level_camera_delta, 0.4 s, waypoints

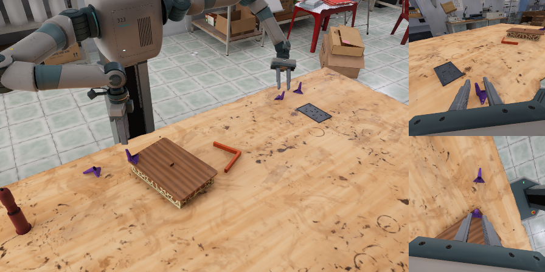R -296 757 955, -1 100 -2, -3 1 100, 30. L 415 854 1509, -7 49 -87, -100 -8 3, 38. Base. Camera 1684, 0 62 79, 100 0 0

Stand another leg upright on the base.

R500500500500500500500 L500494497514521468500 B500500500
